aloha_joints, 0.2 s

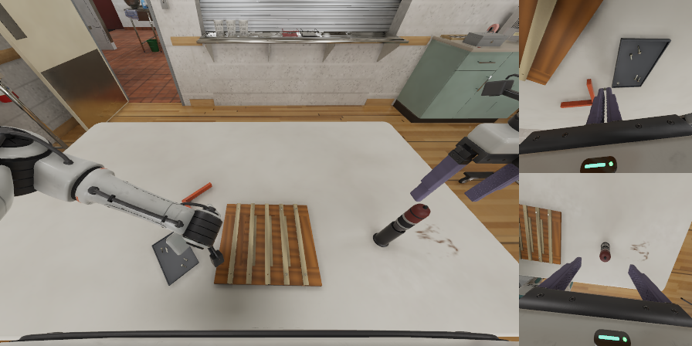R joints 71 81 -53 113 -85 108 -149, 369 -414 275, 0 0 -100, 0 -100 0, 114. L joints 86 27 -125 122 49 -95 -25, 394 229 59, 38 46 -80, -77 64 0, 6. Torso joints 383. Base. Head 0 48. Camera 149 0 591, 67 0 -74, 0 -100 0
[1.494, 0.478, -2.174, 2.122, 0.855, -1.663, -0.429, 0.05, 1.246, 1.414, -0.926, 1.964, -1.492, 1.885, -2.593, 0.89, 0.383, 0.000, 0.000, 0.000, -0.001, 0.838]

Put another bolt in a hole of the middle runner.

[1.503, 0.490, -2.006, 1.996, 1.070, -1.553, -0.525, 0.00, 1.246, 1.414, -0.926, 1.964, -1.492, 1.885, -2.592, 0.89, 0.383, 0.000, 0.000, 0.000, -0.002, 0.838]
